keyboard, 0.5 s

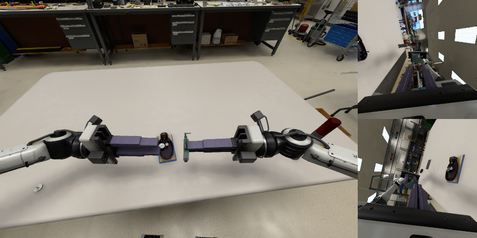R 36 336 204, -99 14 5, 15 98 13, 3. L -66 321 194, 100 -1 -3, -1 -100 0, 32. Base. Head 2 47. Camera 521, 0 73 68, 100 0 0

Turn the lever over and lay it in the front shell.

R> a36 r14 s12 k7 j7 x2
